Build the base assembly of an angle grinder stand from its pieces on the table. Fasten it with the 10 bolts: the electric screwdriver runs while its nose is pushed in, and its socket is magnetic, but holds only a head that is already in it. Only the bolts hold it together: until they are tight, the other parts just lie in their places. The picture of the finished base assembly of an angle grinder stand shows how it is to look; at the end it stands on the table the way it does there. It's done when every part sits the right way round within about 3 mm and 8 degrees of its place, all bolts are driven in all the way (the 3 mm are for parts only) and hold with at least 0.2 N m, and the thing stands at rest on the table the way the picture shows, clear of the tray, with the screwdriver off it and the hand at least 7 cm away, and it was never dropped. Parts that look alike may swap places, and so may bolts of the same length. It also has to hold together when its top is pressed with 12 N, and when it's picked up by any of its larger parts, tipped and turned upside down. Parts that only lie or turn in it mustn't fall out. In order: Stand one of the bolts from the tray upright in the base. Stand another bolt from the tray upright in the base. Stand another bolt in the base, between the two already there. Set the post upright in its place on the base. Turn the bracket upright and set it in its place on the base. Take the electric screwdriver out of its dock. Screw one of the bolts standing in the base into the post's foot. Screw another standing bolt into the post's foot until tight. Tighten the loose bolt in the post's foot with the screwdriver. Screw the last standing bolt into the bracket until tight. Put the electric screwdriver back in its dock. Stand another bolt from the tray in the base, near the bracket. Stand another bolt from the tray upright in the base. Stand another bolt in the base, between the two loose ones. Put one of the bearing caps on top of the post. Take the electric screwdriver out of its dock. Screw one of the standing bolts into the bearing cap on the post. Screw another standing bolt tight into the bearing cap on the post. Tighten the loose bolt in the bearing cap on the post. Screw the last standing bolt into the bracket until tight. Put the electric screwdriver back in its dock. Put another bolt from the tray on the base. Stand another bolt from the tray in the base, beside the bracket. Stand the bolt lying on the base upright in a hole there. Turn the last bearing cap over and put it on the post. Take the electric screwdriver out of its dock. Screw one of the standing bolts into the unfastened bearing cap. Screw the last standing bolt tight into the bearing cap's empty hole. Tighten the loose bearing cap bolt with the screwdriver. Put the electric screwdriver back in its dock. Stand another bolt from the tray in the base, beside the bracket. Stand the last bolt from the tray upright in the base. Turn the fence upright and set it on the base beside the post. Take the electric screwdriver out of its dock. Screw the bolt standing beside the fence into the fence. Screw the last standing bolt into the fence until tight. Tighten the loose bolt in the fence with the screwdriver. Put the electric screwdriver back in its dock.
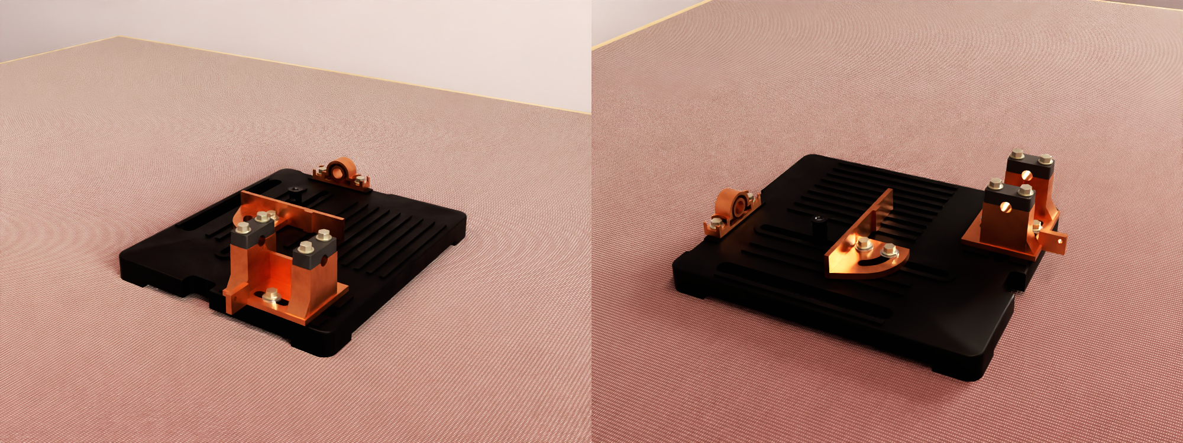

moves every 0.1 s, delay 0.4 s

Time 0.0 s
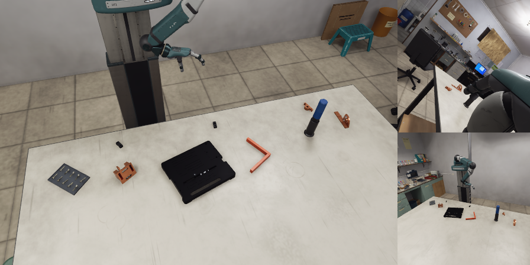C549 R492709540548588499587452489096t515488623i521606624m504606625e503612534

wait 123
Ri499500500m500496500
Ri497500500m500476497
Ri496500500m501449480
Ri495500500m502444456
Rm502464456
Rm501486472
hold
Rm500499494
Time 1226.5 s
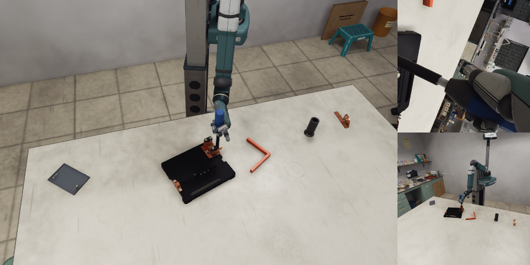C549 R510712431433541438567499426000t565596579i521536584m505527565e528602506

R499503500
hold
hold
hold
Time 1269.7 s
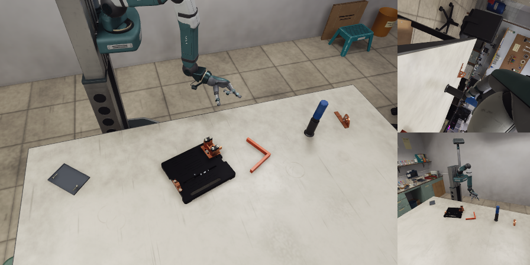C549 R524729499542540419589501546071t516488623i515604624m506544574e473616531

B422500501
B423500501
B423500501
B425500501
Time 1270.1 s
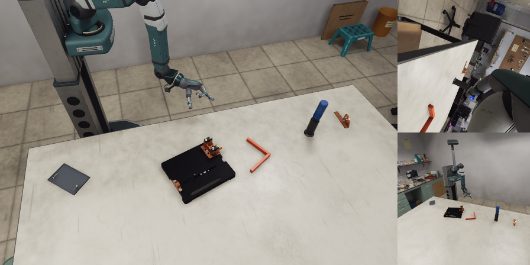C549 R496729495542540419589501546071t516488623i515604624m506544574e441616526

R500500499 B427500501
B429500500
B431500500
B434500501
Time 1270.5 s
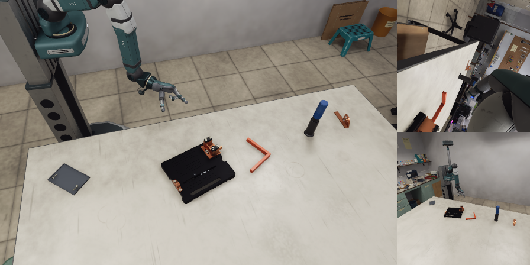C549 R461729490543540419588500547071t516488623i515604624m506544574e410616521

R500500501 B436500501
B439500501
R500500500 B442500501
B446500501
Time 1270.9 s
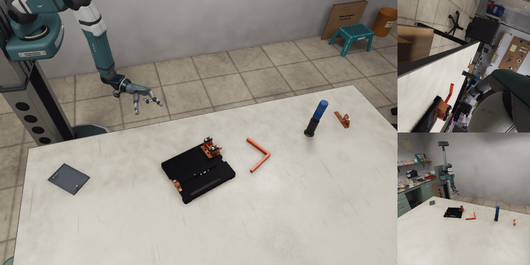C549 R437729486543540419588500547071t516488623i515604624m506544574e381616517

B449500500
R500500499 B453500500
B456500500
B460500501
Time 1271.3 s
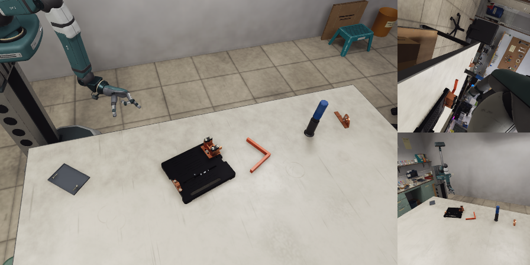C549 R413729482543540419588501547071t516488623i515604624m506544574e358616513

B464500501
B469500500
B473500500
B477500500
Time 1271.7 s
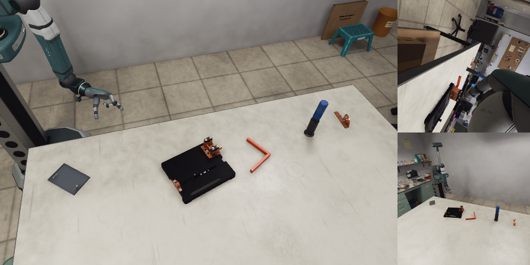C549 R395729479543540419588501547071t516488623i515604624m506544574e339616510

B481500500
B485500500
B490500500
B495500500
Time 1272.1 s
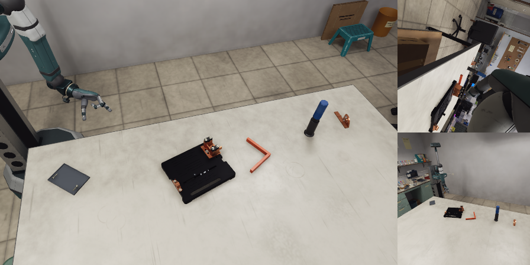C549 R383729478543540419588501547071t516488623i515604624m506544574e328616509

R500500499 B499500495
R498500492500502500500 B500500481
R492500480500504500500 B500500463
R487500471500506500500 B500500452
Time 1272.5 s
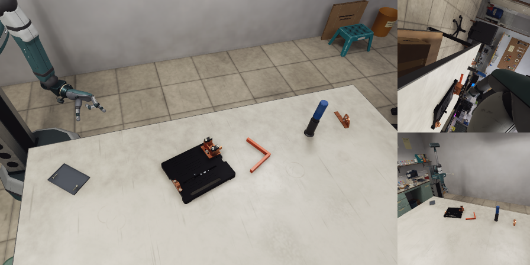C549 R379729477543540419588501547071t516488623i515604624m506544574e323616508

R487500475500506500500 B500500455
R495500491500502500500 B500500470
R506500510500498500500
R514500524500495500500
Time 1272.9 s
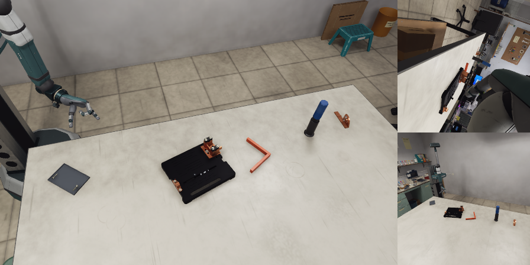C549 R370729458531540414594501535071t516488623i515604624m506544574e319616497

R514500525500494500500
R510500517
R505500508500498500500
hold
